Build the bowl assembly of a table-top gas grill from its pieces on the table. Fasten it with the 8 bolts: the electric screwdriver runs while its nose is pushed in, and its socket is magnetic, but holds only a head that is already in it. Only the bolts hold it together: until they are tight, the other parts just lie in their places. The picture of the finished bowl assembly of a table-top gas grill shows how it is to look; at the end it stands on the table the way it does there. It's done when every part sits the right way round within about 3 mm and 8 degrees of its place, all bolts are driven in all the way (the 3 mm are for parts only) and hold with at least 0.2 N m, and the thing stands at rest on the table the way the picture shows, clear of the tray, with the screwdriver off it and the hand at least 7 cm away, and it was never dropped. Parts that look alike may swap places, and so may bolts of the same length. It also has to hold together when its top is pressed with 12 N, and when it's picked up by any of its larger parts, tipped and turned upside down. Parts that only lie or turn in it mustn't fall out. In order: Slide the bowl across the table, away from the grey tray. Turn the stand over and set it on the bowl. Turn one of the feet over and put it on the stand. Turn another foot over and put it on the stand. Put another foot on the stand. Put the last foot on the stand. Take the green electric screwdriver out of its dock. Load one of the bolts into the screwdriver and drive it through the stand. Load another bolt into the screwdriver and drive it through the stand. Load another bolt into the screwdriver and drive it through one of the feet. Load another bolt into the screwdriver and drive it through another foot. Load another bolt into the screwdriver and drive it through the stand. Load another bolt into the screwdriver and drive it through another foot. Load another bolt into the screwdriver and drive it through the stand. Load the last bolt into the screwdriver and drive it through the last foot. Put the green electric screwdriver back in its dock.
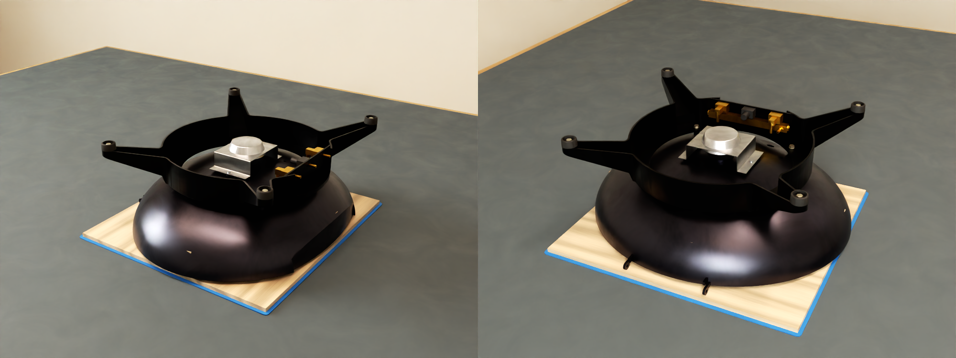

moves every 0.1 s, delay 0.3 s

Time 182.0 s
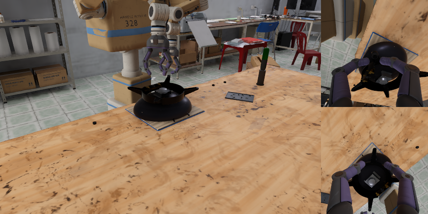C526 R492579488496597478401500517046t500469646i500531647e446491504 L508603559492598484592501460022t500520630i500481631e550516604

L500493502
L499502501
L499506501
L499505501
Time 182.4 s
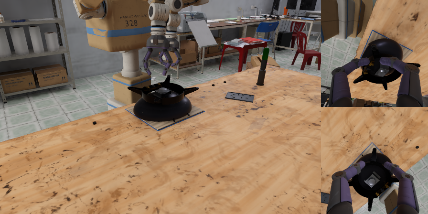C526 R492579488496597478401500517046t500469646i500531647e446490504 L508594559493598484592500460022t500520630i500481631e550509605

hold
hold
hold
hold
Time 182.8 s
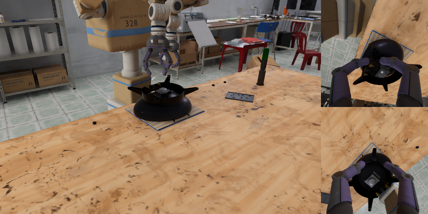C526 R492579488496597478401500517046t500469646i500531647e446491504 L508595559493599484592500460022t500520630i500481631e550510604

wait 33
B499495499
B498485496
B496472493
B494460490
L496499498500500499500 B493450488
B492444487
